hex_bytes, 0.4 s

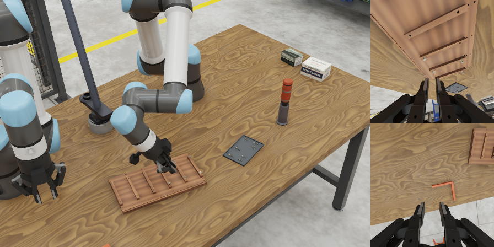R -383 839 766, 0 100 -1, 91 0 42, 30. L -76 1039 1060, 46 87 16, -6 -15 99, 14. Camera 1140, -2 63 78, 100 2 0

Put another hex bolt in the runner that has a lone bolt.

8007FF800800800800A606A38EF8588FA81ED81D4D
